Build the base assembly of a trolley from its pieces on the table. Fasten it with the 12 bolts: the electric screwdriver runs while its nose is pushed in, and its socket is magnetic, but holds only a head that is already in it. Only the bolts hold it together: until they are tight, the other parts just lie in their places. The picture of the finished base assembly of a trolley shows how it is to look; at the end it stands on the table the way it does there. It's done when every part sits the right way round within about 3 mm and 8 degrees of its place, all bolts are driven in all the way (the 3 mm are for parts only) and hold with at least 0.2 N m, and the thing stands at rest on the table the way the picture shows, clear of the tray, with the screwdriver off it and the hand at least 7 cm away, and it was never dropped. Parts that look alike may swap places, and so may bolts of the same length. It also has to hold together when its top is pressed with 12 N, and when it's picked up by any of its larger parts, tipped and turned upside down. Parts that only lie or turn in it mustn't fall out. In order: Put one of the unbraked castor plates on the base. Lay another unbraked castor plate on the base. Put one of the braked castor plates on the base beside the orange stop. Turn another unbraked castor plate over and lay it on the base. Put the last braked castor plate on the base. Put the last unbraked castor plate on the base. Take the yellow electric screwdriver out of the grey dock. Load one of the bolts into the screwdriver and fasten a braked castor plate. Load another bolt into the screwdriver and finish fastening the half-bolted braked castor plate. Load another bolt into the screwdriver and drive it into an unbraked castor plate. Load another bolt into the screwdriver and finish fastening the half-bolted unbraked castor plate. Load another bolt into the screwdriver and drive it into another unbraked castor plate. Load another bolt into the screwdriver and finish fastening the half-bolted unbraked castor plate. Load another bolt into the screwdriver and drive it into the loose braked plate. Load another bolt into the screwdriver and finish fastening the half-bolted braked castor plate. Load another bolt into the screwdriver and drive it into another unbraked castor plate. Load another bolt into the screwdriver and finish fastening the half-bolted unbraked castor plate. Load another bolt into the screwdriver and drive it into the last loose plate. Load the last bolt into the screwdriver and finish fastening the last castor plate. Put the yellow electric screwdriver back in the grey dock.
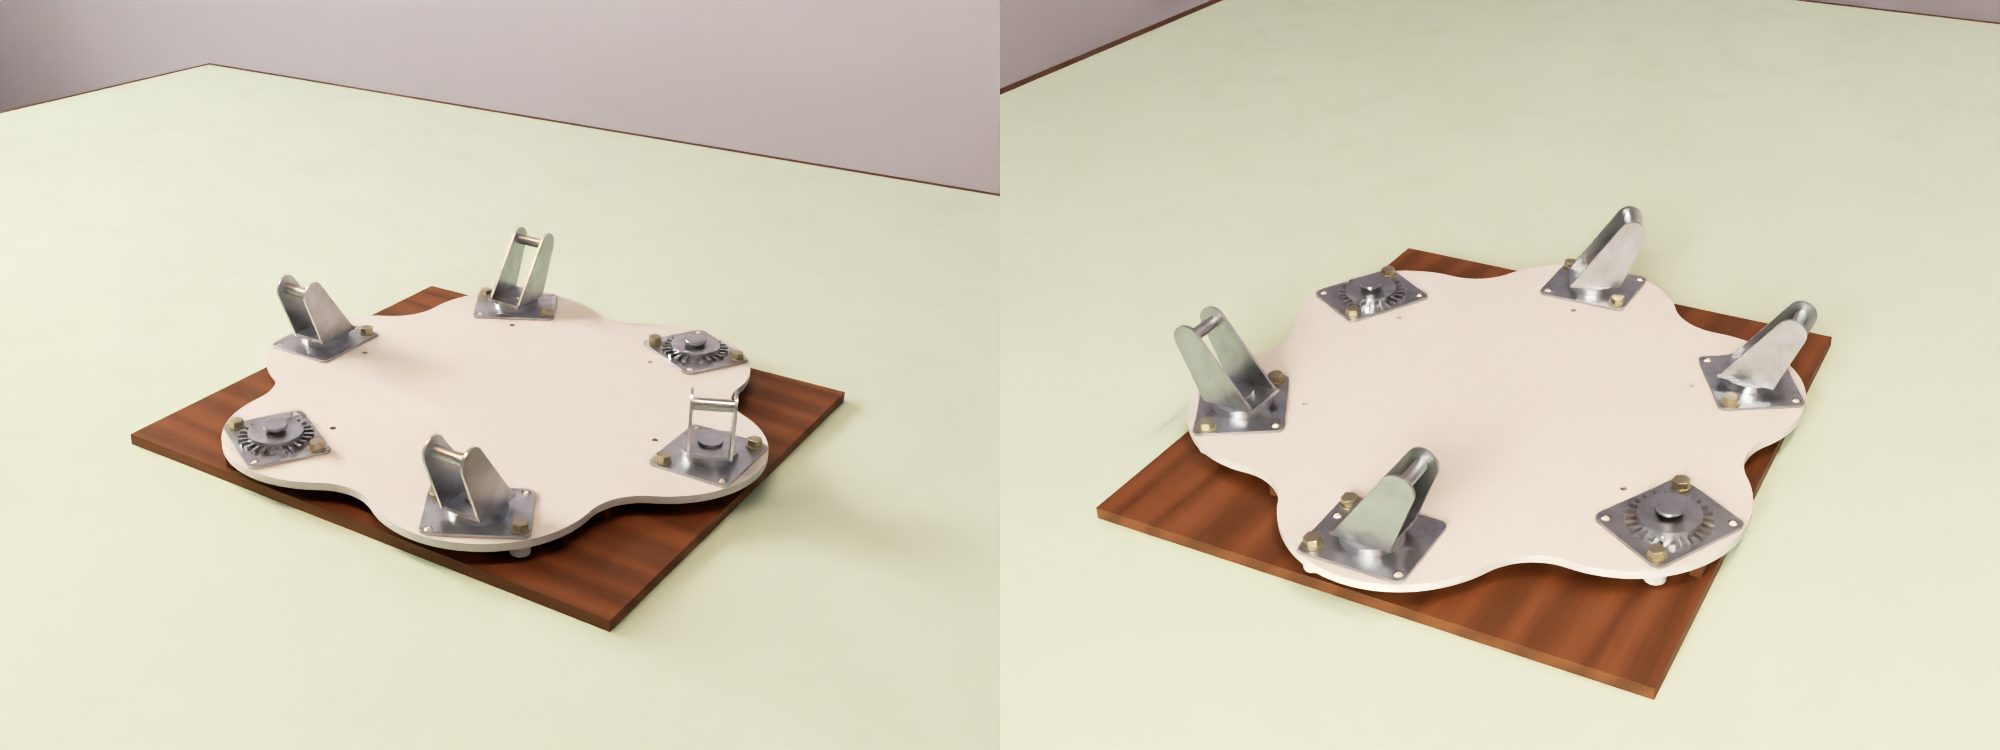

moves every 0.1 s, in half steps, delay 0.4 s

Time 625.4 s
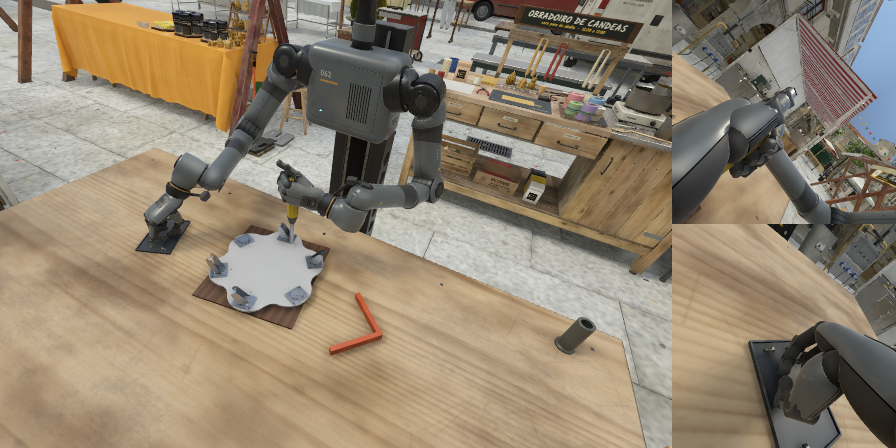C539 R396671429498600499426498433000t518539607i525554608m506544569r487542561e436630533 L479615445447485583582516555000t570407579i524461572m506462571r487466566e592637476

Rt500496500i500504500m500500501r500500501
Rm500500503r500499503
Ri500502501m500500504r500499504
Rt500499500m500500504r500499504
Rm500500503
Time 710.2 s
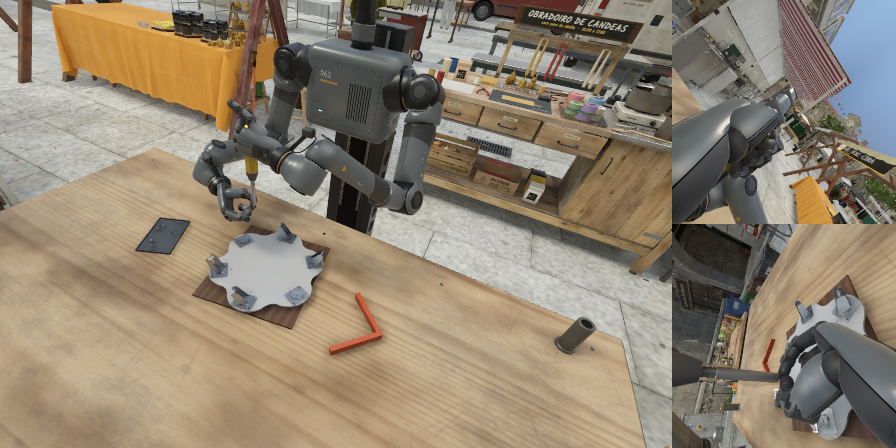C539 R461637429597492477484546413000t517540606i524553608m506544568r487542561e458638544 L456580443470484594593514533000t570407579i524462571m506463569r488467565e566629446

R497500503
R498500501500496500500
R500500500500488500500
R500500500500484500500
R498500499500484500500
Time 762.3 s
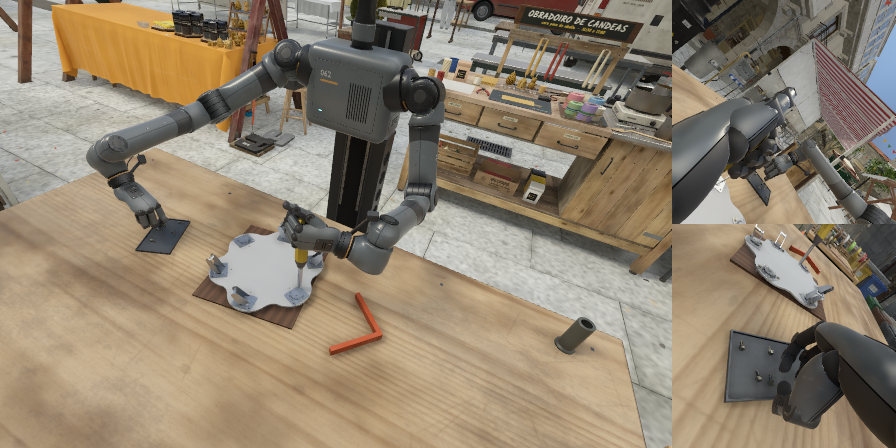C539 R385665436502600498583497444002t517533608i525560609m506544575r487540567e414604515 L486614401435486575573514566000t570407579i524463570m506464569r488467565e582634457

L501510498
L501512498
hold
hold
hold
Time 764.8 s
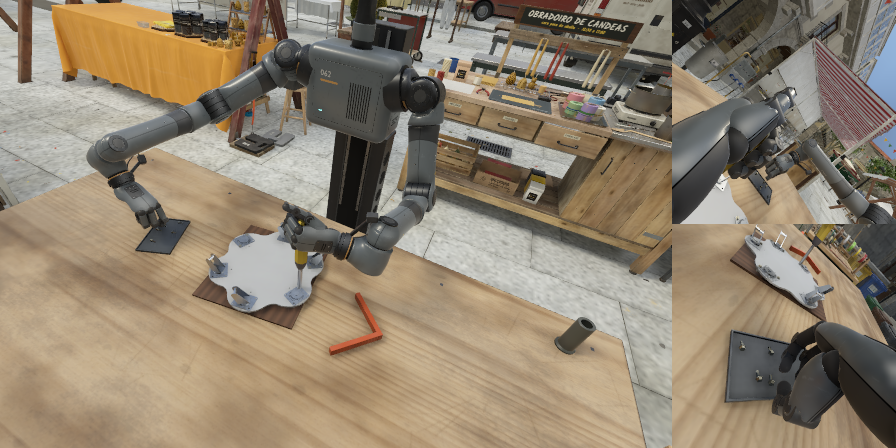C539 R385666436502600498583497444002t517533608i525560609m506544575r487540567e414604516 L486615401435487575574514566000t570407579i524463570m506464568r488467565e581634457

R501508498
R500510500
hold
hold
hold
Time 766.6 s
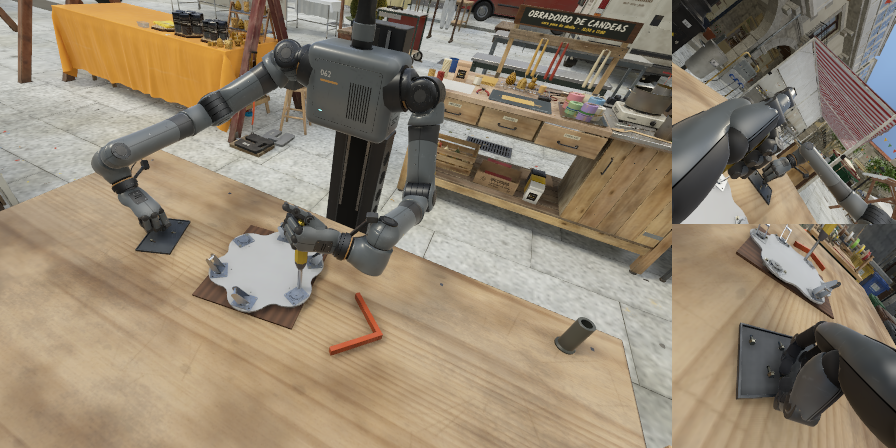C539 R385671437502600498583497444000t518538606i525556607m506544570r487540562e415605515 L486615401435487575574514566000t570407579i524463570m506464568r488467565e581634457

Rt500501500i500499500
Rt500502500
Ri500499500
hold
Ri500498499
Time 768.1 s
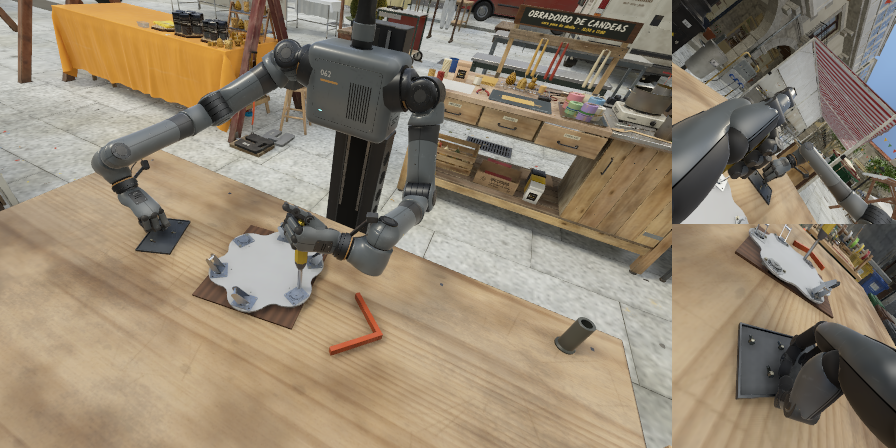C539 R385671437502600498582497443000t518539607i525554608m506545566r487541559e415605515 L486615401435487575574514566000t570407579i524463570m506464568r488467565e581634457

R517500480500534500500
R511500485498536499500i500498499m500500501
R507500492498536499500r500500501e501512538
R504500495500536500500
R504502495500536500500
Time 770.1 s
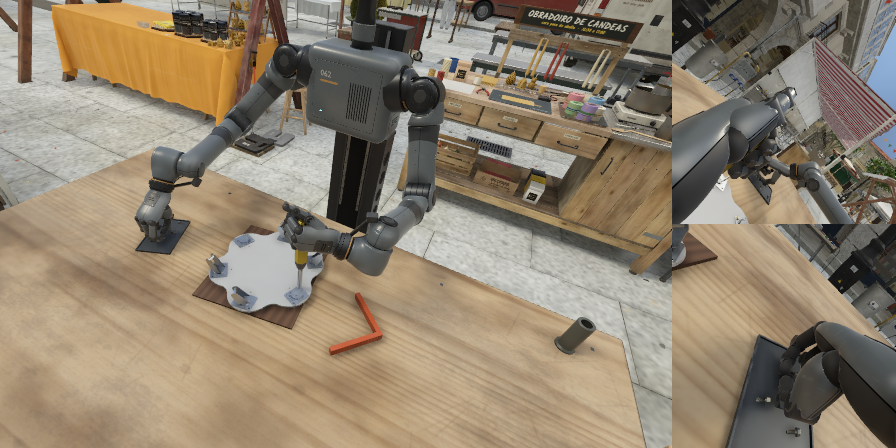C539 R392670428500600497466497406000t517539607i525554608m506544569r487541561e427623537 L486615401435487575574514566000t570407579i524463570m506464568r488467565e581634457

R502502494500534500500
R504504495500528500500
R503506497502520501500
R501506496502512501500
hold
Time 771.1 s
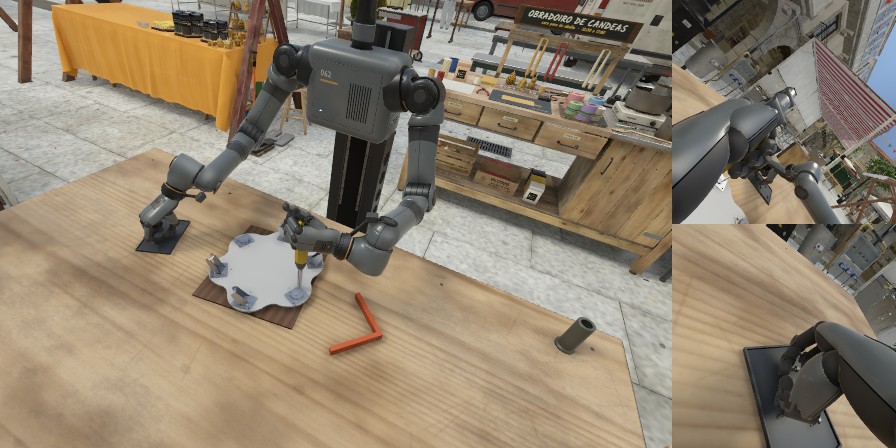C539 R394671427498600498426497433000t517539607i525554608m506544569r487541561e439631530 L486615401435487575574514566000t570407579i524463570m506464568r488467565e581634457

Rt500501500i500499500
Rt500499500i500501500
Rt500498500i500502500
Rt500497500i500503500
Rt500495500i500505500m500500503r500499502
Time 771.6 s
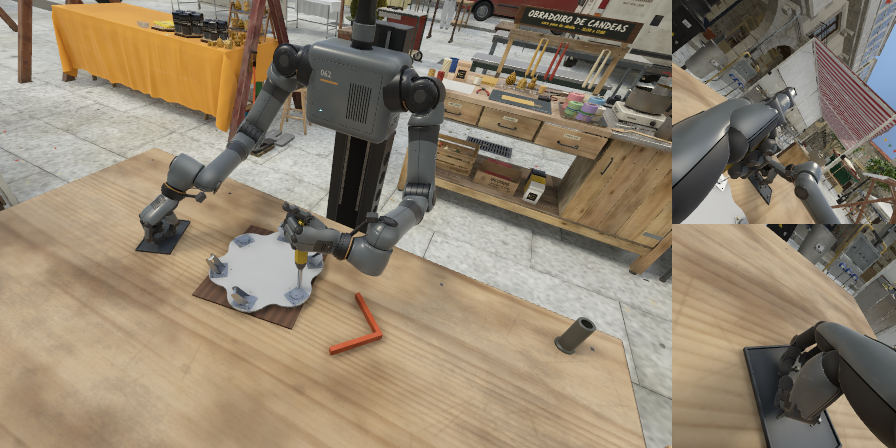C539 R394671427498600498426497433000t517539607i525554609m506544569r487541561e439631530 L486615401435487575574514566000t570407579i524463570m506464568r488467565e581634457

Rt500495500m500500504r500499504
Rm500500504r500499504
Rm500500503r500500503
Rm500500502r500500502
hold
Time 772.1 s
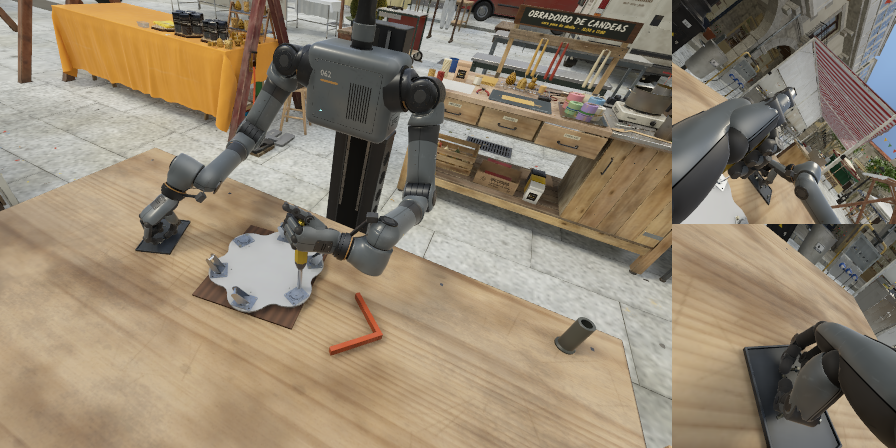C539 R394671427498600498426497433000t517535607i525558609m506544570r487541562e439631530 L486615401435487575574514566000t570407579i524463570m506464568r488467565e581634457

hold
R500496500
R500486500
R499480498500494500500
R499482496498482499500
R497490497499470498500
R495498496497458495500
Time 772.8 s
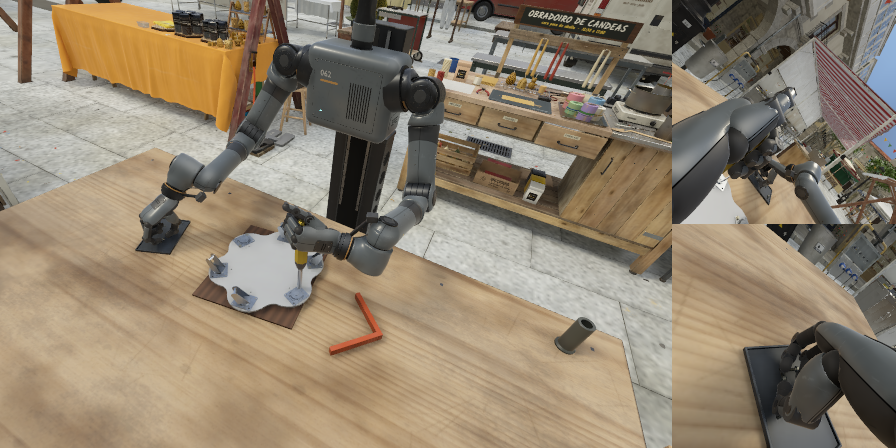C539 R394670427498600498426497433002t517533607i525560609m506544574r487540566e439631530 L486615401435487575574514566000t570407579i524463570m506464568r488467565e581634457

R495500494497450495500
R496500493497446495500
R496500493498442493500
R494500494498442493500
R494500492498442493500
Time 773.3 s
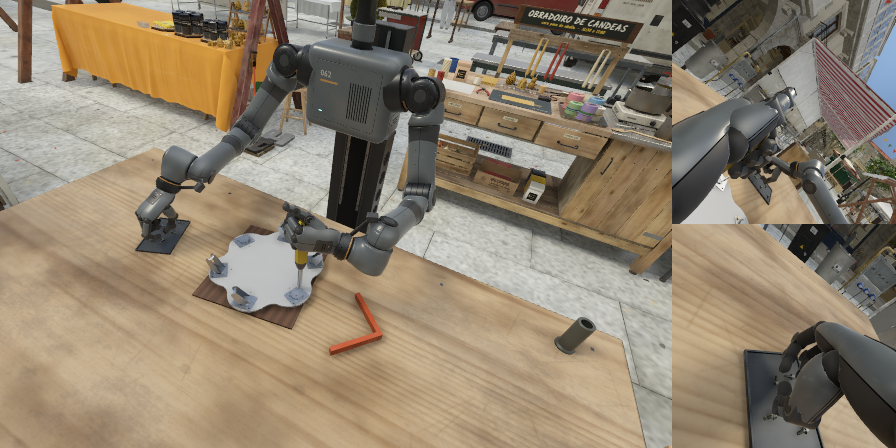C539 R393666426500600496442497418002t517533607i525560609m506544574r487540566e434628533 L486615401435487575574514566000t570407579i524463570m506464568r488467565e581634457

R496502493500442492500
R496500493500442492500
R496500493500442492500
R496500493502446492500
R499498491502454494500
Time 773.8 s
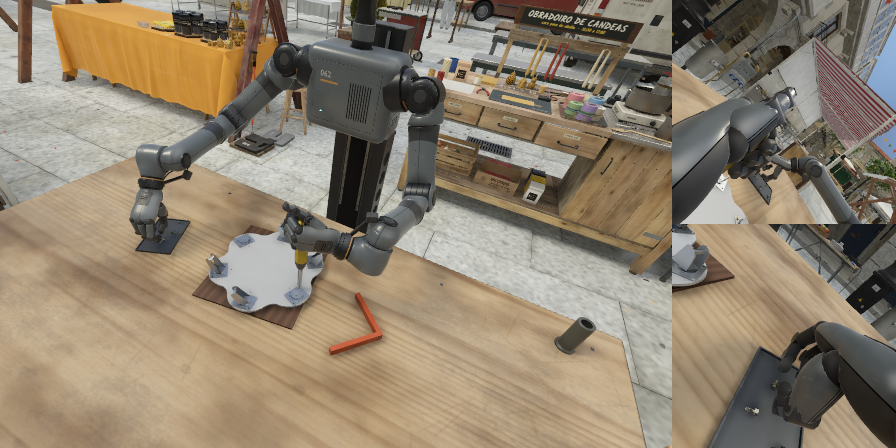C539 R392666425507600497492497400002t517533607i525560609m506544574r487540566e422619533 L486615401435487575574514566000t570407579i524463570m506464568r488467565e581634457

R498498493501464496500
R499502496503476497500
R499502498502486499500
hold
hold
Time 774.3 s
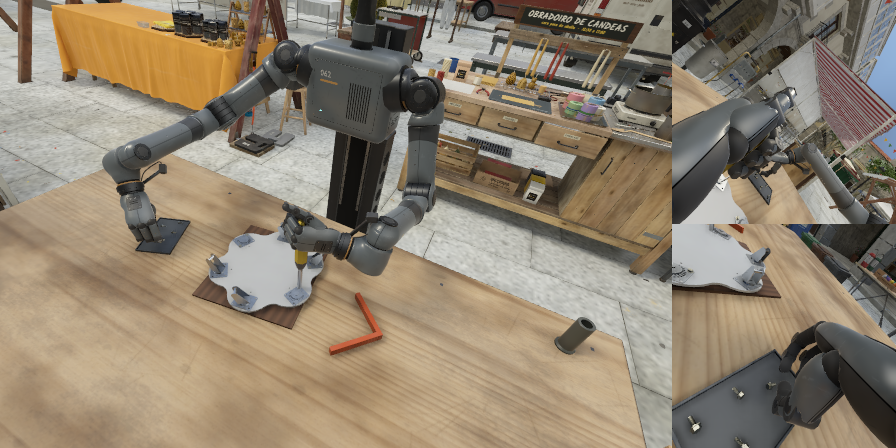C539 R392666423514599503542497409002t517533607i525560609m506544574r487540566e417609518 L486615401435487575574514566000t570407579i524463570m506464568r488467565e581634457

hold
hold
hold
hold
hold
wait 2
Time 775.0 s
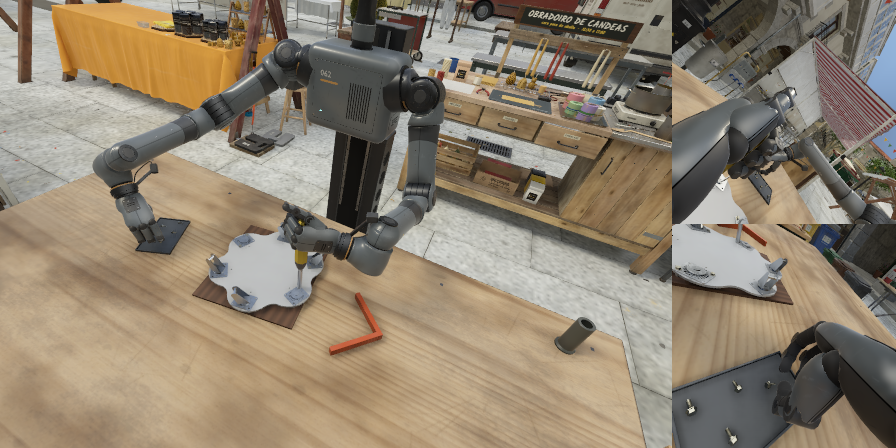C539 R392666423515599506553497415002t517533607i525560609m506544574r487540566e417607511 L486615401435487575574514566000t570407579i524463570m506464568r488467565e581634457

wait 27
R501502498500496500500
R502504499500486500500
R504508501502478501500
R504510501502474501500
R504510501500476500500
R504514501500484500500
R502514501502490501500
R500508500
hold
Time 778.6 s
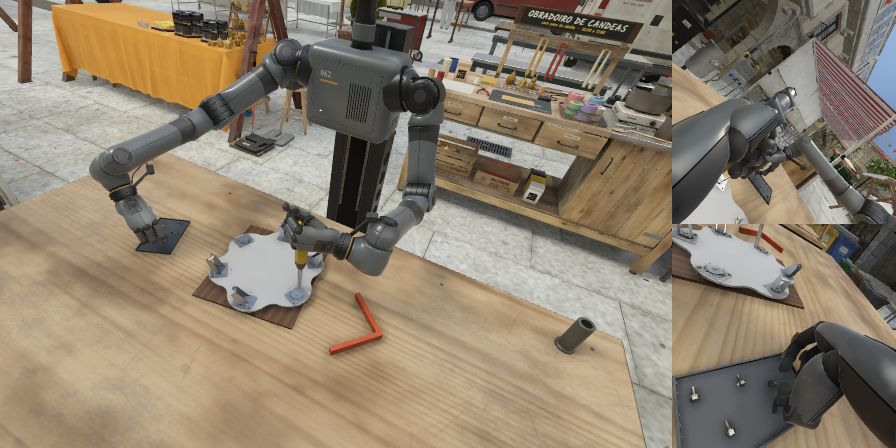C539 R392667424513599508565497424002t517533607i525560609m506544574r487540566e418604506 L486615401435487575574514566000t570407579i524463570m506464568r488467565e581634457

hold
hold
hold
R499504498
R499508498
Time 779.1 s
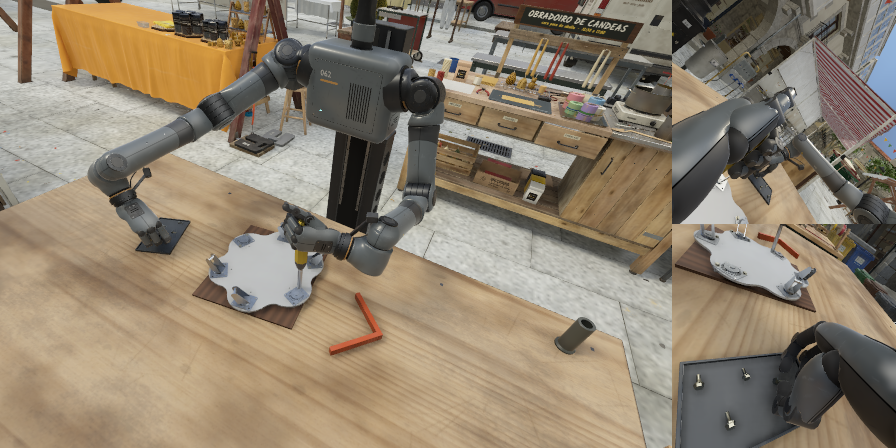C539 R393669424513599509571498430002t517533607i525560609m506544574r487540566e419602501 L486615401435487575574514566000t570407579i524463570m506464568r488467565e581634457

R499510498
R499508498
R499506498
R501504498
R501504498
R500506500
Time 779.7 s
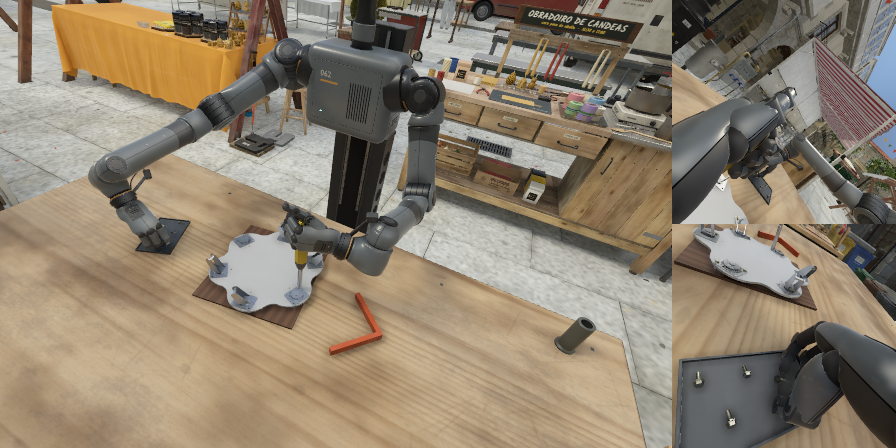C539 R392671424513599509571497430002t517533607i525560609m506544574r487540566e419602500 L486615401435487575574514566000t570407579i524463570m506464568r488467565e581634457

R501506498
R501506498
R501500498
Rt500500501
hold
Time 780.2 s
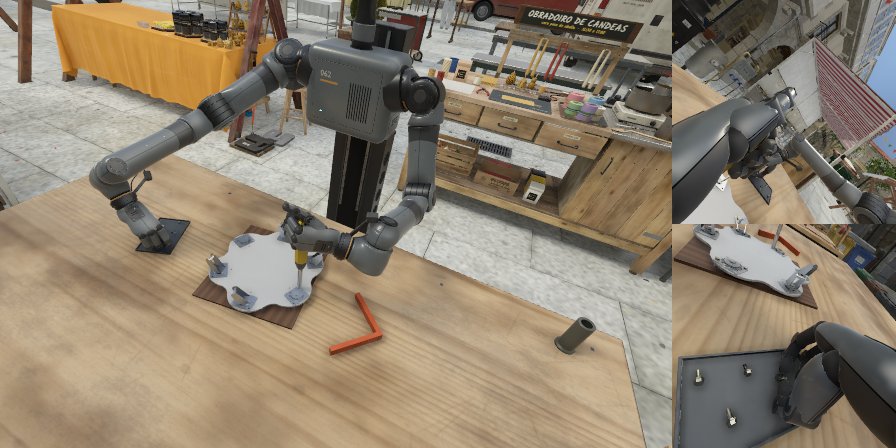C539 R392672424513599509571498430002t517533607i525560609m506544574r487540566e420602499 L486615401435487575574514566000t570407579i524463570m506464568r488467565e581634457

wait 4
Rt500501500
R499504498t500503499i500498499m500500499r500500499
Ri500497499m500500497r500500497
Rt500503499
Rm500500497r500500497
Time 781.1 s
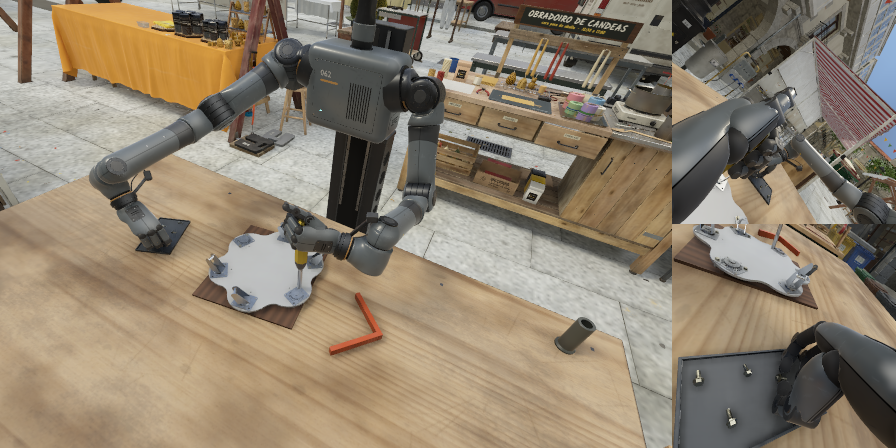C539 R393672424513599509571498430002t517533608i525560609m506544574r487540566e420602499 L486615401435487575574514566000t570407579i524463570m506464568r488467565e581634457

Ri500499500m500500497r500500497
Rt500501500i500499500m500500497r500500497
R501504498t500502500i500498500m500500497
Rm500500497r500501498
hold
Rt500502500i500499500
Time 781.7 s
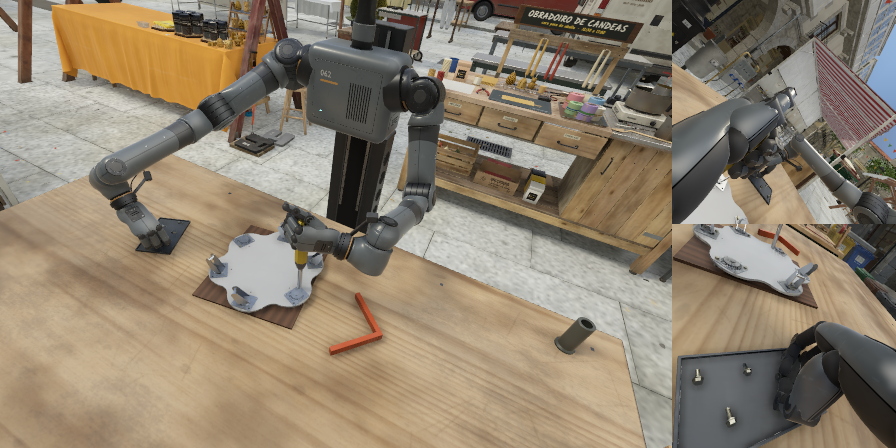C539 R392672424513599509571498430000t517537606i525557608m506544570r487540562e420601499 L486615401435487575574514566000t570407579i524463570m506464568r488467565e581634457

Ri500499500r500501499
hold
Ri500498500
Rt500501500
Ri500498499
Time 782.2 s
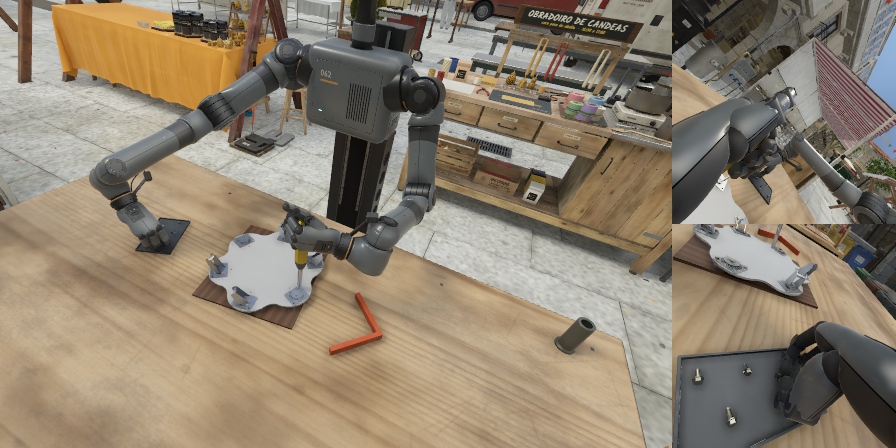C539 R392672424513599509571498430000t518539606i525555608m506544566r487541559e420601498 L486615401435487575574514566000t570407579i524463570m506464568r488467565e581634457

R500504500t500502500
hold
hold
hold
R501500498t501503499i500496498m500501499
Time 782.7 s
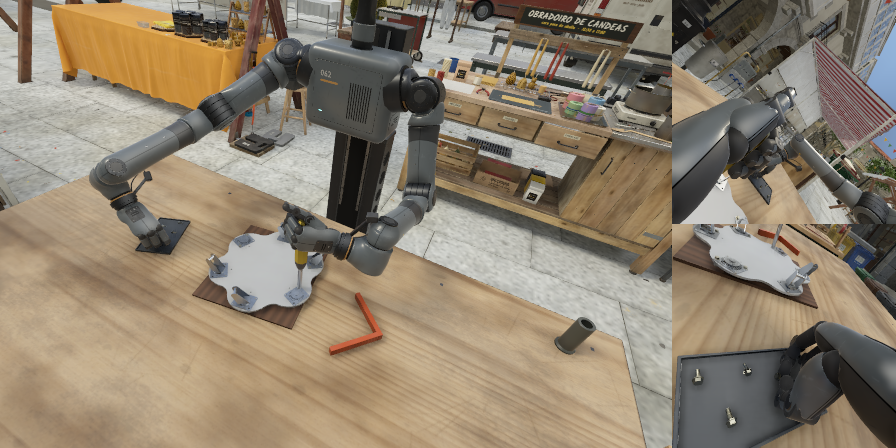C539 R392672424513599509571498430000t518539606i525554608m506544566r487542559e420601499 L486615401435487575574514566000t570407579i524463570m506464568r488467565e581634457

R501494498t501505498i499494497r500500499
R498490499m500501498
R498486499t501505498
R499490498t501504499i500496498
Rt501502500i500498499m500499501r500500501
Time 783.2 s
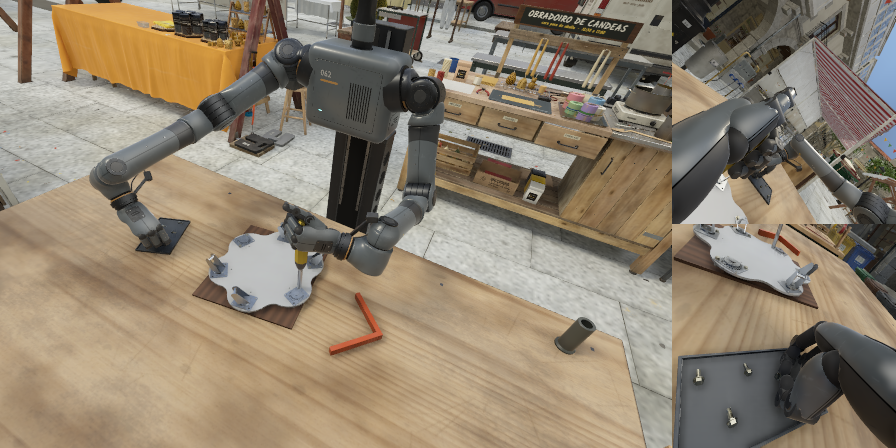C539 R393672424513599509571498430000t517540606i525554608m506544566r487542559e420602499 L486615401435487575574514566000t570407579i524463570m506464568r488467565e581634457

R501500498m500499503r500499502
Ri500497498
Rm500500503r500499502
hold
hold
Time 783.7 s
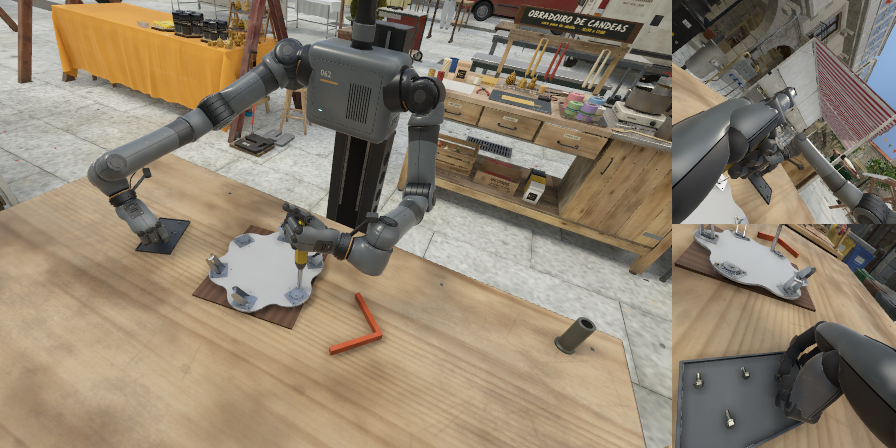C539 R392670424513599509571498430000t517541607i525553609m506545564r487542558e419602501 L486615401435487575574514566000t570407579i524463570m506464568r488467565e581634457

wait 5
Ri500496498
hold
hold
hold
Rt502503499
hold
hold
Rt501503499
hold
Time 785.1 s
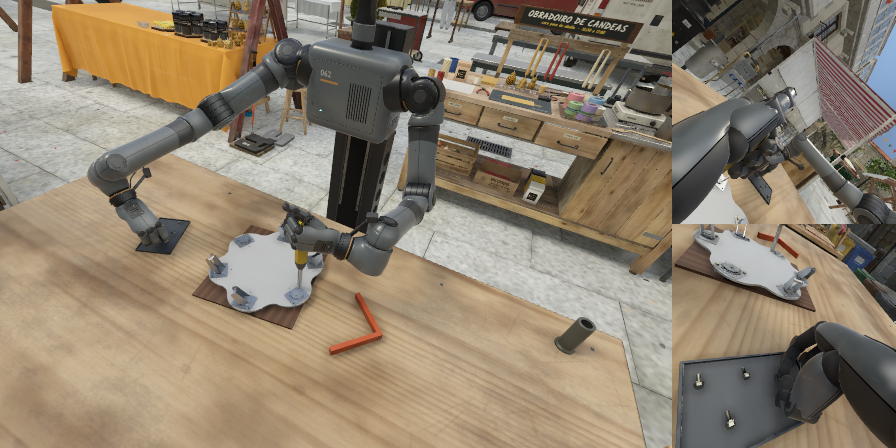C539 R392670424513599509571498430000t517540607i524553609m506544568r487541561e419602501 L486615401435487575574514566000t570407579i524463570m506464568r488467565e581634457

hold
hold
hold
hold
hold
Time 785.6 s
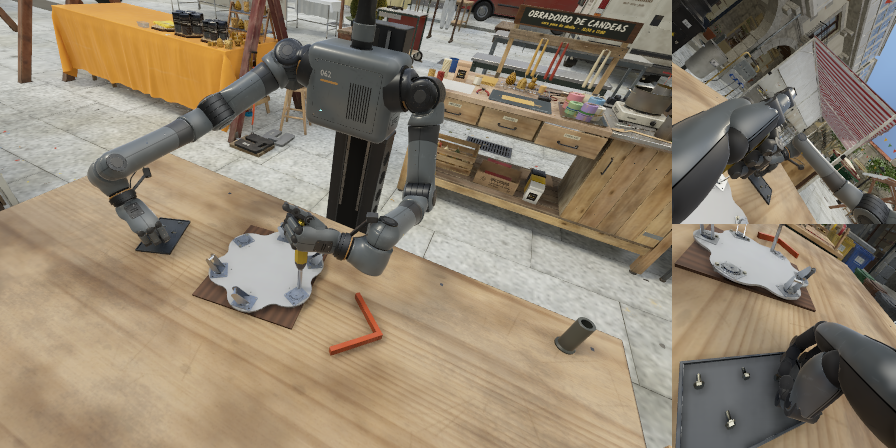C539 R392670424513599509571498430000t517540607i524553609m506544568r487541561e419602501 L486615401435487575574514566000t570407579i524463570m506464568r488467565e581634457

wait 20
Ri500496497
hold
hold
hold
hold
hold
Rt502503499
hold
hold
hold
hold
hold
hold
hold
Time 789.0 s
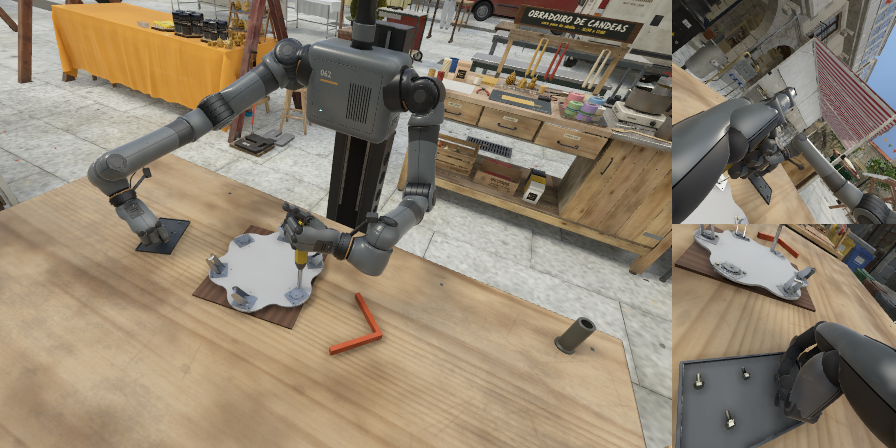C539 R392670424513599509571498430000t517540607i524553609m506544568r487541561e419602501 L486615401435487575574514566000t570407579i524463570m506464568r488467565e581634457

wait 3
R501498498 L501510496
R501484498 L501502496
R504466499502504499500 L501492496
R519456500514514496500 L502478499
R534454500526524491500 L502460499
R546462501531532487500 L502432501i500499495
R549474503534536483500 L498420508
R549484504534538479500 L481422530500508500500
R549488504532536476500 L460436555500516500500
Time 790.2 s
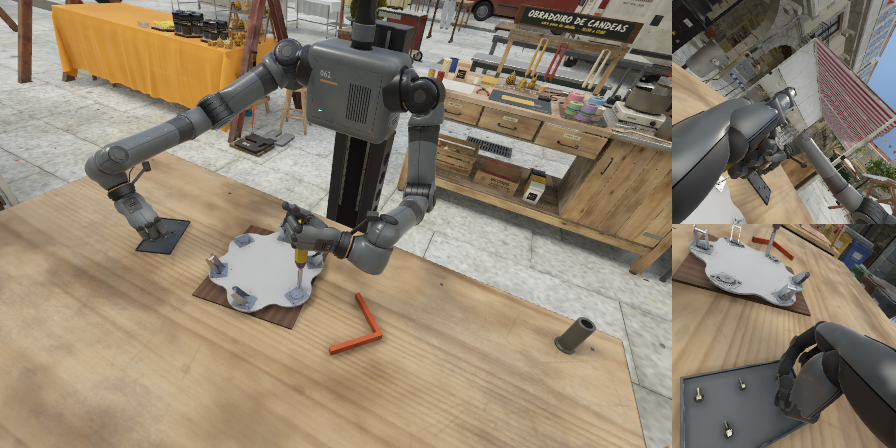C539 R394663424514598513568500426000t517540607i524553609m506544568r487541561e417603505 L486613401435486575573513567000t570407579i524463570m506464568r488467564e581634457

R549490504531538474500 L447448570500518500500
R548490506530538471500 L443460577498520499500
R550490507526536470500 L442466581498522499500
R552492508524538468500 L441468583500522500500
R550492507521538467500 L442470581498522499500
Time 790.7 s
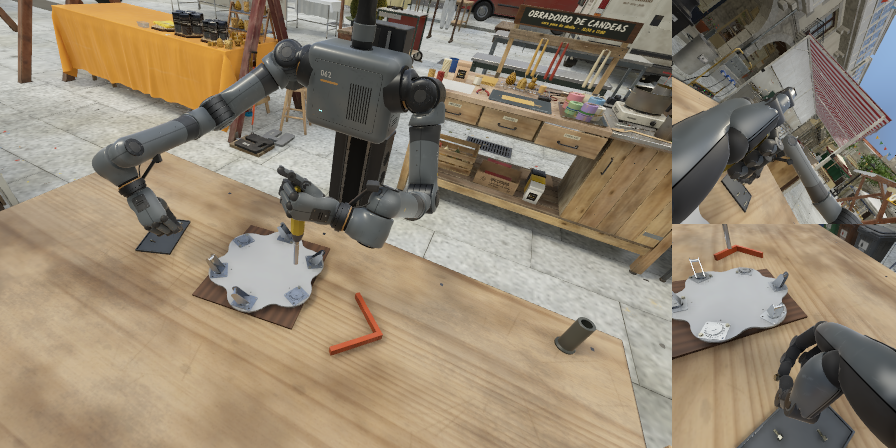C539 R408656425538586534542517411000t517540607i524553609m506544568r487541561e418606508 L482594407440485578577513562000t570407579i524463569m506464568r488467564e581632453

R548492508519538464500e510528543 L444474579498520499500
R549492511517536463500 L452476569498518499500
R551492511514536462500 L460480557498514499500
R551494509510538461500 L471486539498510499500
R551494509508538461500 L484490524500506500500
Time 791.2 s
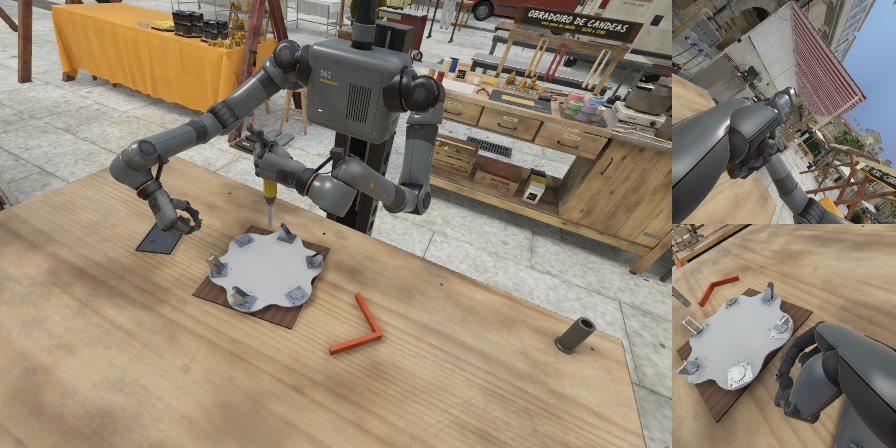C539 R423652427572561532515532406000t518540607i524553609m506544568r487541561e420613515 L466585429458485589589514544000t570407579i524463569m506464568r488467564e573632450

R553494512504538459500 L494494513
R553494512502536461500 L499498504498500499500
R553492510499534462500
R552490508498530466500
R546488506497522476500 L502498501
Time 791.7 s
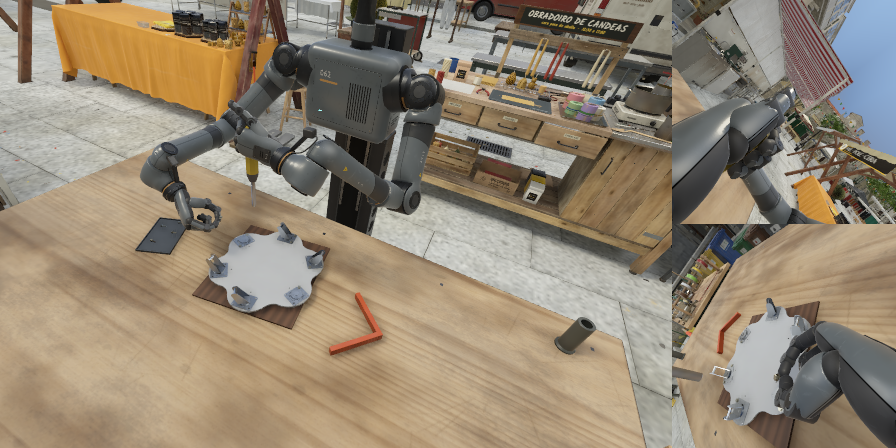C539 R438649429596527508496542409000t518540607i524553609m506544568r487541561e427623531 L457580443469484594593514533000t570407579i524463569m506464568r488467564e565630448

R541486502496516484500
R540482498499510489500
R537480495500504494500
R531482495499502498500
R522484496
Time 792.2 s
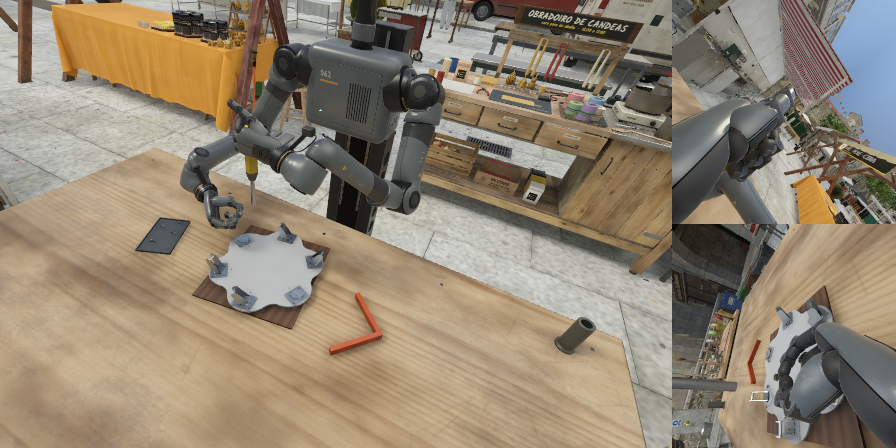C539 R452646430598496479483545412000t518540607i524553609m506544568r487541561e442632547 L456580444469484594594514533000t570407579i524463569m506464568r488467564e564630448

R513490498
hold
hold
hold
hold
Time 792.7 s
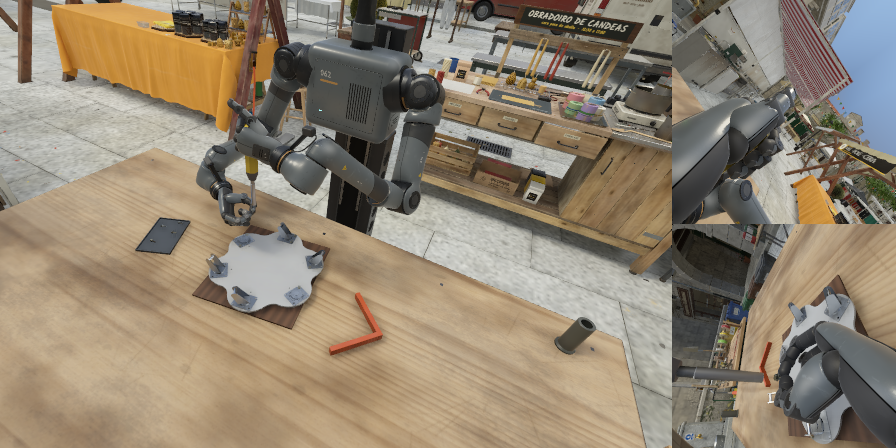C539 R461641429596490474481545413000t518540607i524553609m506544568r487541561e447634550 L457580444469484594593513533000t570407579i524463569m506464568r488467564e565630448

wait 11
R500498500499506502500
R502496501501514504500
R503494503501522504500
R503492503499528502500
R503492503500526500500
R503494503500522500500
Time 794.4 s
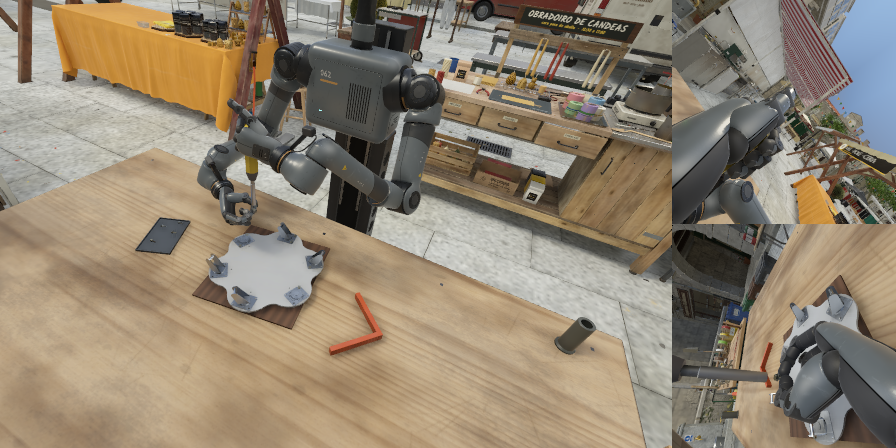C539 R461640428595490472479545413000t518540607i524553609m506544568r487541561e448634551 L456580444469484594593513533000t570407579i524463569m506464568r488467564e565630448

R502494501500514500500
R500496500
hold
hold
hold
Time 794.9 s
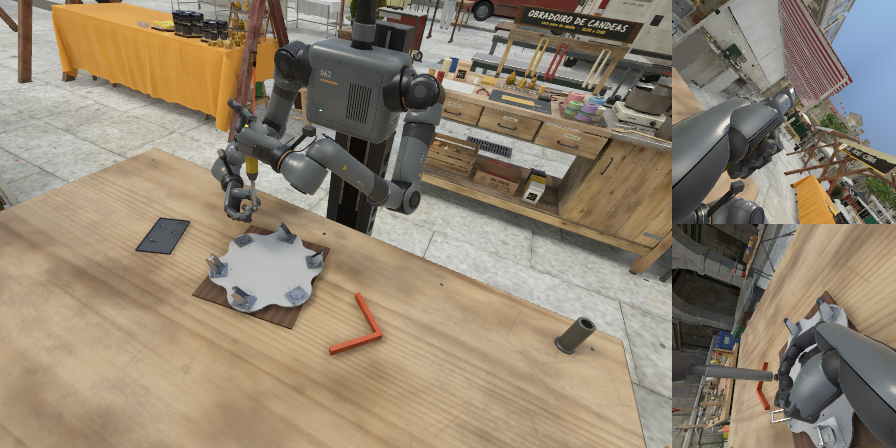C539 R461639428587493452459545420000t518540607i524553609m506544568r487541561e455634559 L457580444469484594593514533000t570407579i524463569m506464568r488467564e565630448

hold
hold
hold
hold
Rt501502499
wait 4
R500496500498502499500
hold
R502496501
R501496502
R499496502
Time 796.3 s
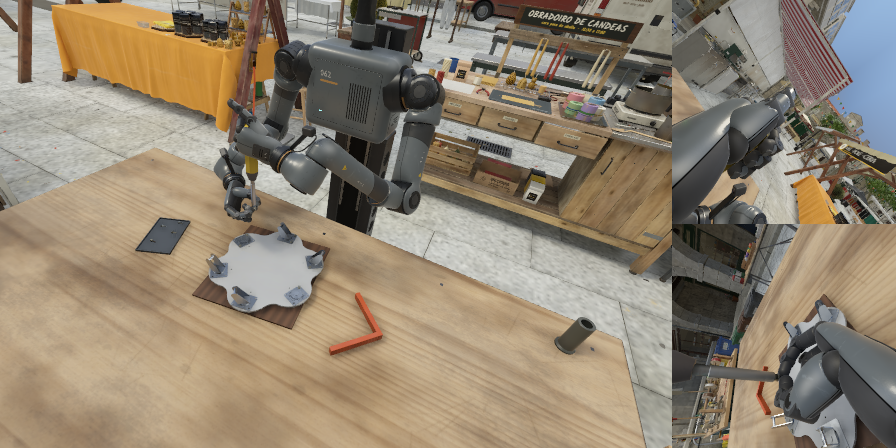C539 R461638428586493450458545421000t518540607i524553609m506544568r487541561e456635559 L456580444469484594593513533000t570407579i524463569m506464568r488467564e565630448

hold
R499498502
R499498504
R497498503
R497498503
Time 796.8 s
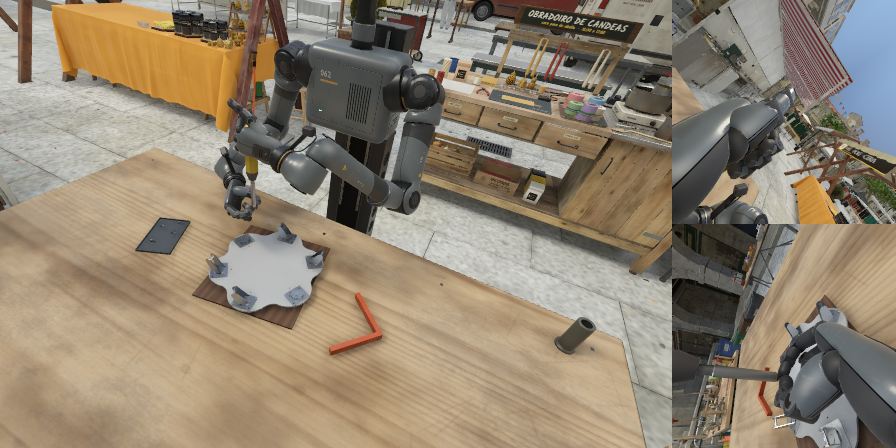C539 R461637428586492449457544421000t518540607i524553609m506544568r487541561e457635560 L456580444469484594593514533000t570407579i524463569m506464568r488467564e565630448

R497498503 L500500500
hold
R500498500
R503498497
R504498495
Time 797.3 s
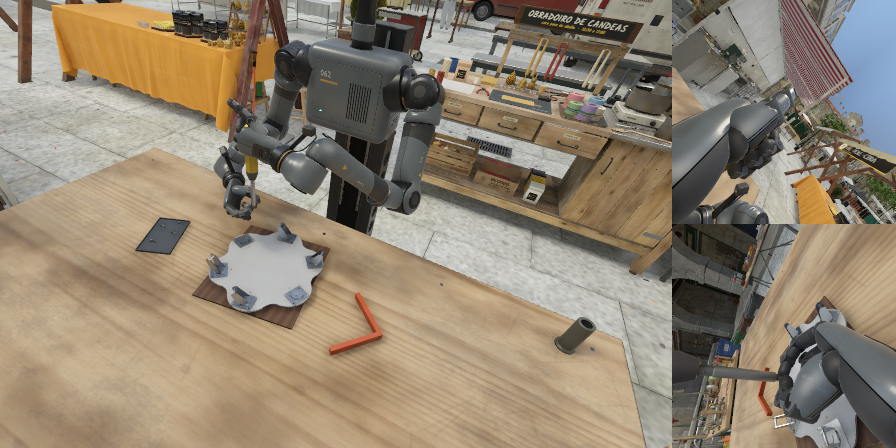C539 R461637429586492449457544421000t518540607i524553609m506544568r487541561e457634560 L456580444469485594593514533000t570407579i524463569m506464568r488467564e565630448

R503498497
R505498497
Rt501503499
hold
R499500502
